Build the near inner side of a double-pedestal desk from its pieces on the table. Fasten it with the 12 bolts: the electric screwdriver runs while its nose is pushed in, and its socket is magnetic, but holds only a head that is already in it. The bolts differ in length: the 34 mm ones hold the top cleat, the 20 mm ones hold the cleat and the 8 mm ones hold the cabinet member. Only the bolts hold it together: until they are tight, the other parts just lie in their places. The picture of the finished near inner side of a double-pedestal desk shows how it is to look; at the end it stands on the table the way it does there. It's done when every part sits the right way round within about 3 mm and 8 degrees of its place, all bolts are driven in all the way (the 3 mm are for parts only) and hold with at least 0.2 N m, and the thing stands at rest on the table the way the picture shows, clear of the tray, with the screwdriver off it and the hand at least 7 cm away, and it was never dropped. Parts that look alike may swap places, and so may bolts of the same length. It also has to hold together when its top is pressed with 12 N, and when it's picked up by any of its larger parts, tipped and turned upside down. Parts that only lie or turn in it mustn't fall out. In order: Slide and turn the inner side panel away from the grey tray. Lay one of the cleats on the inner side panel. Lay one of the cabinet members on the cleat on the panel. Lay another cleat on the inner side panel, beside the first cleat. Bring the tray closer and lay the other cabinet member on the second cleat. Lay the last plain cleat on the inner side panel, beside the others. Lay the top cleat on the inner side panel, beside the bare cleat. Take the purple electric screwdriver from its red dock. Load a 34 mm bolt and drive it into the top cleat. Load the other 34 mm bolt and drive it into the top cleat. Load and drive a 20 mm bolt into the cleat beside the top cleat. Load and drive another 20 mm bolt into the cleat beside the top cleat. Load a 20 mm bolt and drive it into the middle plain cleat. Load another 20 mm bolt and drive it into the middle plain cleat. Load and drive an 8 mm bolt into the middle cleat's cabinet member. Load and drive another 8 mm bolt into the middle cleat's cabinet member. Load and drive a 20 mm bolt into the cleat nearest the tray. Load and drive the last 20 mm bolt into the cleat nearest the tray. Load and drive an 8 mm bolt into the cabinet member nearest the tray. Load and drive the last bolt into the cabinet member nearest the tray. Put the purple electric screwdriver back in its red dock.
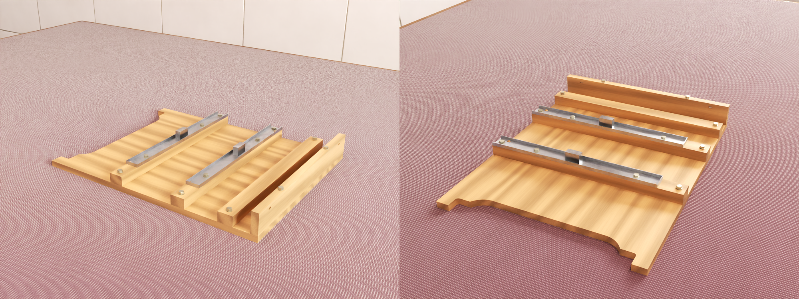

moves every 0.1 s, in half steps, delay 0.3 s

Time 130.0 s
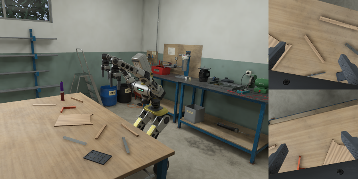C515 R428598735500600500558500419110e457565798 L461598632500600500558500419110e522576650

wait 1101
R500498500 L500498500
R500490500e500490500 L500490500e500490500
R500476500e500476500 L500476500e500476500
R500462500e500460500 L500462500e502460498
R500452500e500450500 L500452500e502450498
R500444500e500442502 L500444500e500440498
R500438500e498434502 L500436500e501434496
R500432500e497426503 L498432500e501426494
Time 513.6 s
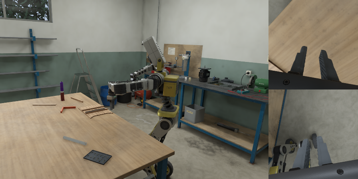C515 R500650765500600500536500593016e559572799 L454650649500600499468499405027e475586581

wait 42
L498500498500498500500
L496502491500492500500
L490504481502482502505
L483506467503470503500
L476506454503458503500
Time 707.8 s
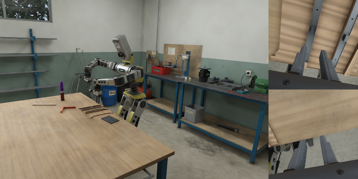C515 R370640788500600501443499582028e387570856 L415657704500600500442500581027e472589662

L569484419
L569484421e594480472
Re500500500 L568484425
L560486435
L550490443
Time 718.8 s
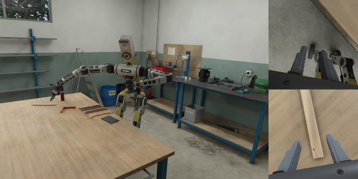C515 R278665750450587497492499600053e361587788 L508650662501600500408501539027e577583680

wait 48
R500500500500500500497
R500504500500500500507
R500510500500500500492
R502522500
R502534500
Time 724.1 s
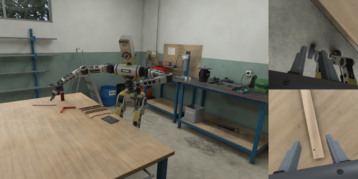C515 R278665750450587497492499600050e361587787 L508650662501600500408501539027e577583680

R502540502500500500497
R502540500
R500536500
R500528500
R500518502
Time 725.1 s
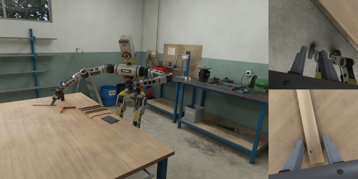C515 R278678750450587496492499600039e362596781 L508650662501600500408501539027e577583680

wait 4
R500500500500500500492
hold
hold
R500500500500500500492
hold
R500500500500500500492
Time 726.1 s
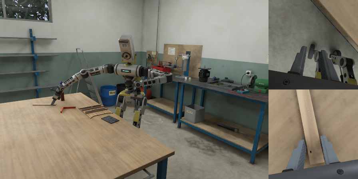C515 R278679750450587496492499600031e362596781 L508650662501600500408501539027e577583680

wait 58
R500498500
R500492500
R500484500
R502472500
R505460497
R516452493
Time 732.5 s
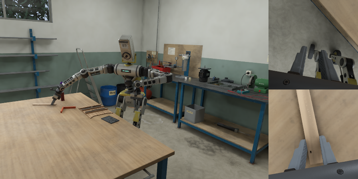C515 R278677750450587497492499600027e362595782 L508650662501600500408501539027e577583680

R531452491500498500500
R549458484
R564466478500498500500
R580476473500498498500
R593484470500496498500
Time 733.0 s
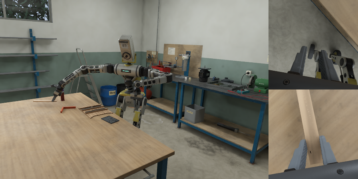C515 R285666748450587496491499600026e361585793 L508650662501600500408501539027e577583680

R598486467
R598486465500496500500
R596488466
R595488468500496498500
R597488469500496498500
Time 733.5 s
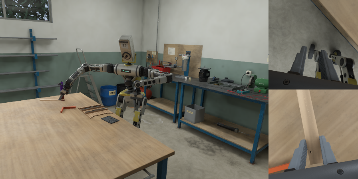C515 R309660740450587495488499599026e362582803 L508650662501600500408501539027e577583680

R597490470500496500500
R597490469500496500500
R597488469500496498500e494492472
R596486466500496498500
R594488464
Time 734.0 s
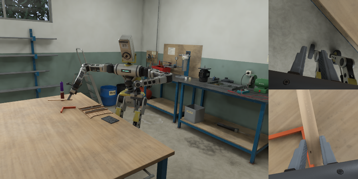C515 R334657732450586493485499599026e362582803 L508650662501600500408501539027e577583680

R594488464500496500500
R594486464500496500500e496490436
R594486466500496500500 Le500504500
R594486466e503492423
R593488470500496498500 Le502506500
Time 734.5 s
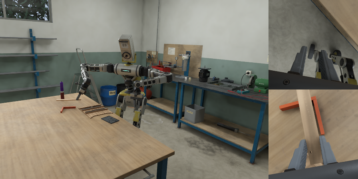C515 R360653723451587491482500598026e360580790 L508650662501600500408501539027e576582680

R589484471500496500500e512488419
R577490476 Le500506500
R562490479500498500500e516490438
R542498487
R526494492
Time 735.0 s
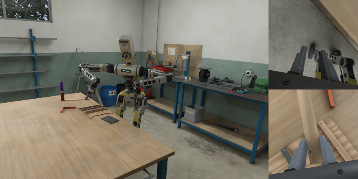C515 R383649714451586490479500598026e363579769 L508649662501600500408501539027e576582680

R513500497
hold
hold
hold
hold
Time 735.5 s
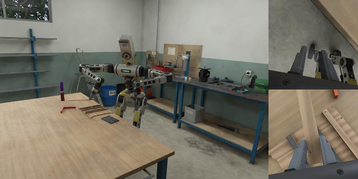C515 R390649712451587490479500598026e365579763 L508650662501600500408501539027e577583680

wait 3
R500500502 L498500500 B500500496
R494500509500502500500 L490500498500502500500 B500500486
R487500522500504500500 L476500497500506500500 B500500474
R481500531500508500500 L464500498500510500500 B500500462
R480500536500510500500 L459500499500510500500 B500500452
R483500537500510500500 L461500499500510500500 B500500443
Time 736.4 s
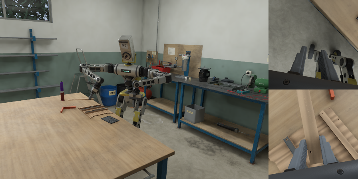C515 R386649719451587492484500599026e364579770 L501650661501600500411501545027e571583675

R486500536500510500500 L465500500500508500500 B500500436
R489500532500508500500 L469498503500508500500 B500500429
R492500527502506500500 L472498504500506500500 B500500424
R497500522502506500500 L476500505500506500500 B500500421
R498500516 L485500505 B500500421
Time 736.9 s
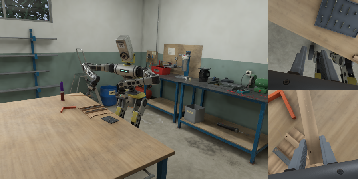C515 R374649752451587507514500599026e365579808 L466650663501600500428501569027e537583658

R500500510 L493500505500502502500 B500500421
B500500424
R499500496 L502500498 B500500428
R499500487500498502500 L510500492500498500500 B500500434
R498500481500496502500 L515500489500494500500 B500500442
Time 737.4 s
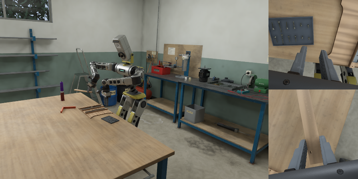C515 R372649788455587522542499591026e377580839 L434650675501600500452500587027e504584651

R495500474500494500500 L520500486500492500500 B500500451
R492500470500492500500 L525500481500492500500 B500500461
R491500465500492500500e482492469 L528500477500492500500 B500500472
R490498461500490500500 L530500476500492500500 B500500484
R489500459500490500500 L533500473500490500500
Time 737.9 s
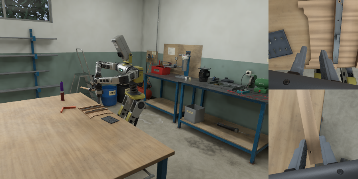C515 R376649810460587530558500581026e394580862 L416650688501600500468500595027e476583650

R490500461500490500500 L532502474500490500500
R494498470500492500500 L525500481500492500500
R498500483 L512500490
R497500493 L505500497
hold
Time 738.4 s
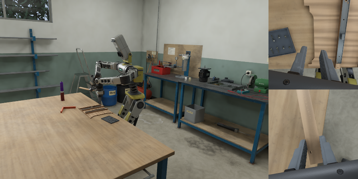C515 R374649804458587527554499584026e393579858 L421650684500600500464500593027e481583648

hold
hold
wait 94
R501500496 L498498502502500500500
R505498489497498497500 L490494506506498499500
R507496479493494496500 L480490514511498498505
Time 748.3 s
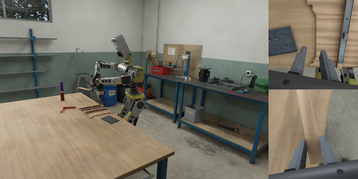C515 R374649802458587527553499585026e392579856 L422650683500600500463500593027e483583647

R511492468487488493500 L466484523518496500500
R515490452484484490500 L453478535527494498500
R518488438478482487500 L440472546535494498500
R522486429475480484500 L430468554540494497500
R527482426473476484500e498494498 L426464557542492497500
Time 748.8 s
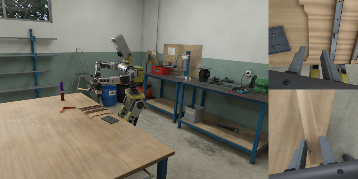C515 R377647795461591516547504588026e392579855 L415646688501599513460488591032e479583648

R527480424471476485500 L423458559544492496506
R528480422468476487500 L423456559546492496500
R528482422468476487500 L424458557544492496500
R526480420470476487500 L429460554542494495497
R526478420470476489500e495504487 L436466549538494494500
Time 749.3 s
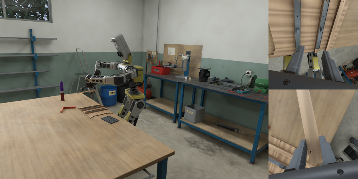C515 R383643775474595486530522593026e391579854 L396636703503586551453456577038e463586655

R526476422468476489500 L449480546530494496500e455516537
R525476424467476491500e495510487 L463494545521496499500
R526480428469476491500 L479508540513498497500
R523476433471480493500 L488510534508498500500
R521482443475484494500 L498516528
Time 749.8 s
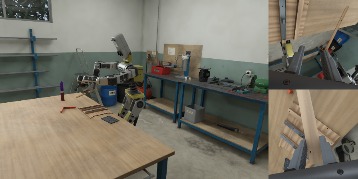C515 R390637754491589455513546588026e390581851 L380630716504567575448438558035e450591665

R514486454480486496500 L501516521500500500500
R511490468486490497500 L501512515
R506494483492496498500 L500508508
R503498495496498499500
L500500500
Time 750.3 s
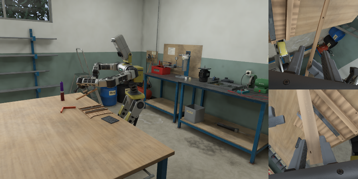C515 R395633740503578438503562578026e388585846 L379633723503564577447436556035e448594667

R500500500
hold
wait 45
L500502502500500500497
L501506506500498498500
L501514513498498498493
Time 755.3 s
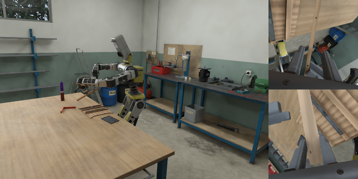C515 R396632739504577436502564577026e388586846 L379633724503564577447436556035e448594668

L503522521499496496500
L505528526499496494496
L505530526499496494500
L503526525
L501520521
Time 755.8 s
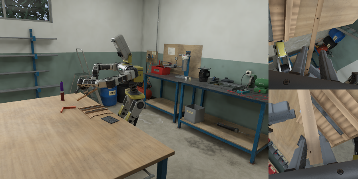C515 R396632739504577436502564577026e388586846 L380637727504564577444438555021e448596668

L501514515
L502508509
L501504504
hold
hold
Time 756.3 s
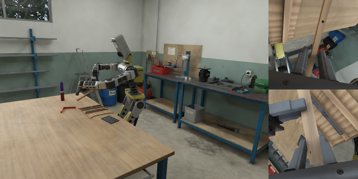C515 R396632739504577436502564577026e388586846 L380642733504564576442439554021e447599670

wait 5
L500500500500500500492
hold
L500500500500500500495
hold
L500500500498500500497
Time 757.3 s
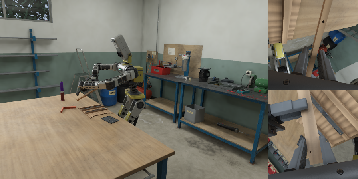C515 R396632739504577436502564577026e388586846 L380642733504564576442439554013e447599670

hold
L500500500500500500497
hold
hold
L500500500
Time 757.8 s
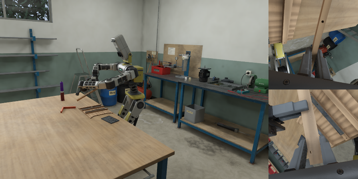C515 R396632739504577436502564577026e388586846 L380642733504565576442439554008e447599670

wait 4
R500500500500500500516
hold
R500500500
hold
hold
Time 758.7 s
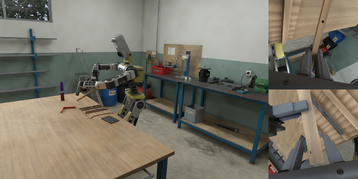C515 R395632739504577436502564577042e388586846 L380642733504565576442439554008e447599670

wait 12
R500498502
R501492504
R501484513
R500476520
R495472532502500498500
R492470545506500499500
R491478559510500500500e519474545 L499504504494500501500
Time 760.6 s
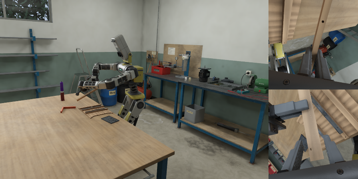C515 R396629742504577436502564577042e389584849 L380642733504565576442439554008e447599670

R488488571514500501500 L500510508487500501500
R484502580520498502500 L501520513477500501500
R476516589524498501500 L502534517465500500500
R473524594526500502500 L503542521452500502500
R472528598528500502500 L505548524444498502500
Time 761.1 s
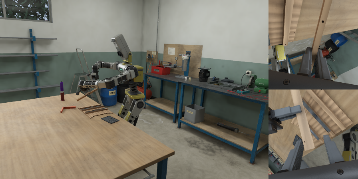C515 R393625758503583445502555583042e394579861 L380645734503571570442444560008e446596671

R474526597531498501500 L506552526440498503500
R475526595531500501500 L505554526438498502500
R474526597528500502500 L503550521444500502500
R471526600528500502500 L504546517456500503500
R470526598528500502500 L504542511469498501500
